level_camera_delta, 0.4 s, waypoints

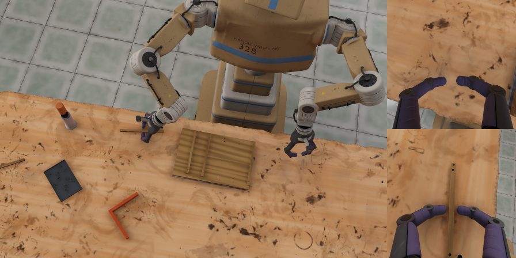R -178 1741 674, -50 87 0, 1 0 100, 18, tips 0 -18 130, 0 17 131. L 459 1674 547, 7 91 -41, -99 0 -17, 17, tips 0 17 130, 0 -17 131. Base. Camera 1742, 2 93 37, 100 -2 0

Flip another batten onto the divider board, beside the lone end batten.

R500501499500500500493t500504499i500494498 L500500500500500500499t500500500i500500500
